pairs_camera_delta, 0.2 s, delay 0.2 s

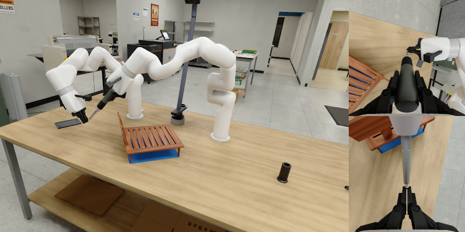R -480 13 1126, 45 85 27, -17 37 -91, 2. L -317 -106 1048, -67 64 37, -69 -72 -2, 31. Camera 646, 5 -92 -38

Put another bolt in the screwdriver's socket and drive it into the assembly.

R: position x=+5 y=-5 z=-3 rotation rx=+0.1 ry=+0.0 rz=-0.1 grip=-2 | L: position x=+0 y=-1 z=+0 rotation rx=+0.0 ry=-0.1 rz=+0.2 grip=-31
